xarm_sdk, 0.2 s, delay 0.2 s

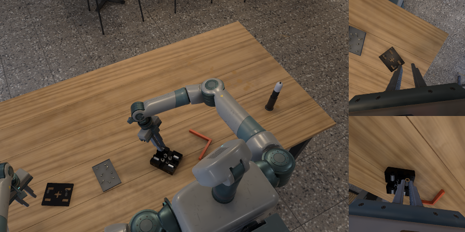R 513 6 66, -33 -24 -91, 58 -82 0, 15. L 474 619 177, 0 0 -100, -57 82 0, 31. Base. Camera -162 278 1403, 50 -26 -83, -45 -90 1
right.set_servo_cartesian([513.4, 5.9, 66.1, 179.9, 24.1, 35.3])
right.set_gripper_position(101)
left.set_servo_cartesian([474.4, 619.3, 176.8, -179.8, -0.1, -145.3])
left.set_gripper_position(209)
base.move(0.0, 0.0, 0.0)

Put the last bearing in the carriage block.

right.set_servo_cartesian([512.2, 6.4, 58.8, 179.7, 23.8, 35.2])
right.set_gripper_position(2)
left.set_servo_cartesian([474.5, 619.2, 176.8, -179.9, -0.1, -145.3])
base.move(-0.1, 0.2, 0.0)
